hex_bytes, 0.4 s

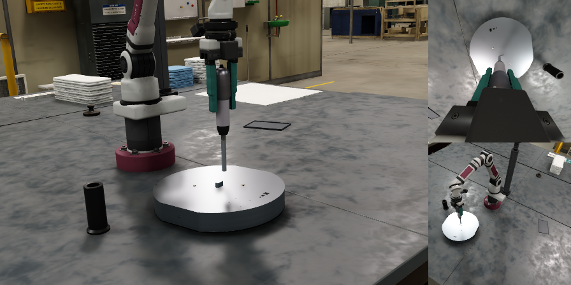R 8 203 1022, -2 100 1, -85 -1 -52, 35. Camera 435, -1 27 96, 100 5 0

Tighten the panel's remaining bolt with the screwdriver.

8F86CE8C2800800800AF4
